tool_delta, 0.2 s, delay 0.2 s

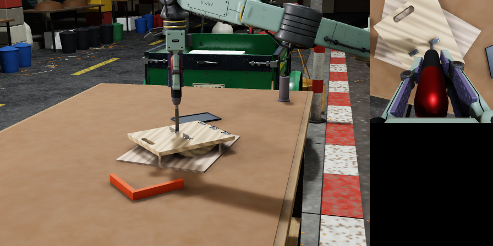R -31 292 1419, -1 100 -1, -4 1 100, 29. Base. Camera 483, -1 28 96, 100 2 0

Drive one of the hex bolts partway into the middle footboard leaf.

R500501489500500500486 B500500500
